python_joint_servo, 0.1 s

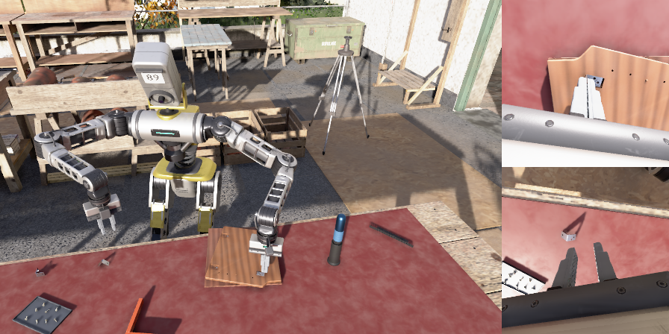R joints 96 33 -99 97 -86 83 -156, 457 -121 142, 0 0 -100, -63 78 0, 26. L joints 47 65 -50 82 -108 78 8, 481 442 45, 16 -1 -99, -6 -100 0, 0. Torso joints 363. Base. Camera 1341 496 1005, -84 -10 -53, -12 99 0
right.servo_j([1.679, 0.573, -1.734, 1.688, -1.492, 1.457, -2.722])
right.gripper.move(0.026)
left.servo_j([0.817, 1.126, -0.869, 1.433, -1.888, 1.354, 0.142])
left.gripper.move(0.000)
torso.move(0.363)
base.move(0.000, 0.000, 0.000)

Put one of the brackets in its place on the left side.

left.servo_j([0.811, 1.131, -0.869, 1.443, -1.886, 1.351, 0.147])
